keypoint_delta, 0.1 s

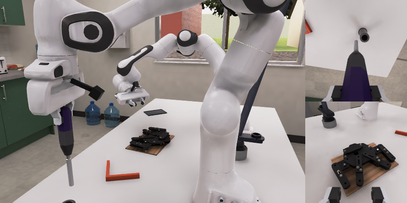R -85 375 1327, 53 37 -76, -82 0 -58, 40. L -229 194 576, -2 100 1, -16 1 -99, 34. Camera 545, 0 26 96, 100 1 0

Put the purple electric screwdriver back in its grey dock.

R500500500 L500501478501500509497500489
